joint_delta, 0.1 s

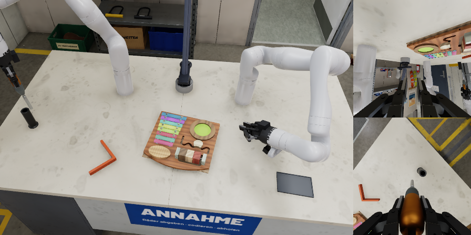R joints -68 26 -32 74 13 83 -10, 384 -681 325, 2 0 -100, -72 -69 -1, 34. L joints -31 59 -26 80 -14 99 -35, 401 300 170, -64 -64 -42, 71 -71 0, 20. Camera 1191 87 1103, -65 -7 -75, -11 99 0

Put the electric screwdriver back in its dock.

R486521528460505507493466
